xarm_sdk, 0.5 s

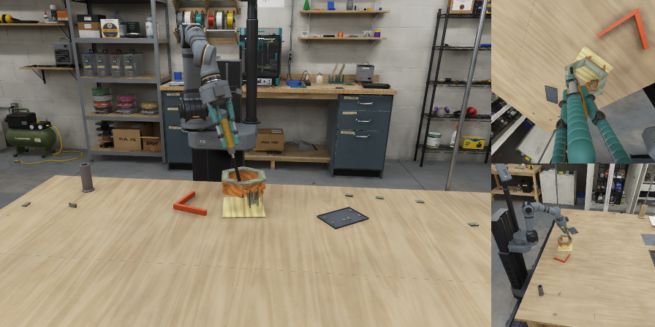R 507 138 254, 27 30 -91, -11 -93 -34, 30. Base. Camera 1678 296 595, -94 -8 -33, -9 100 0
arm.set_servo_cartesian([507.0, 138.0, 253.9, -159.6, -12.8, -11.2])
arm.set_gripper_position(199)
base.move(0.0, 0.0, 0.0)

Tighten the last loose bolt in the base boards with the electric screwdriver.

arm.set_servo_cartesian([498.4, 129.5, 262.3, -158.4, -14.1, -11.5])
arm.set_gripper_position(134)
base.move(0.0, 0.1, 0.0)
